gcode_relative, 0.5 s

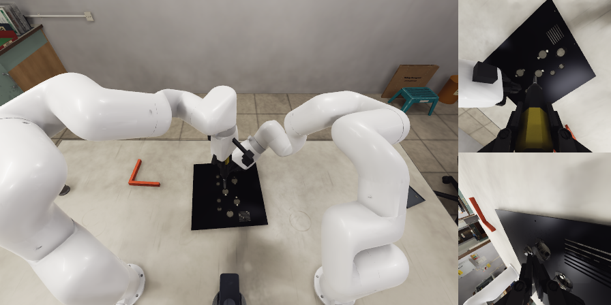R 494 2 42, -25 70 -67, -14 -71 -69, 6. L 419 19 198, 0 0 -100, -83 56 0, 33. Camera -82 0 806, 66 0 -75, 0 -100 0

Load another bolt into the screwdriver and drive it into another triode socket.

T1 G91 G1 X1.9 Y-0.8 Z13.7 A-0.1 B-0.2 C0.2 S5.8
T2 G91 G1 X-0.8 Y-0.7 Z12.9 A0.0 B0.0 C0.0 S0.1
